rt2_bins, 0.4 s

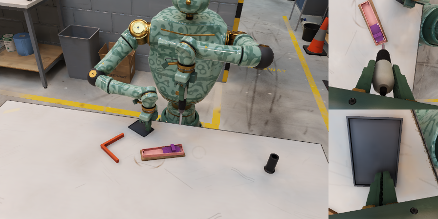R 337 -139 775, 0 0 -100, -97 26 0, 2. L 440 26 1078, 0 1 -100, -97 26 0, 30. Base. Camera 1409 75 1739, -79 -10 -61, -16 99 5

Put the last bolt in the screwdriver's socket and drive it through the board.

0 128 128 131 128 128 128 244 129 128 127 126 129 128 255 128 128 128
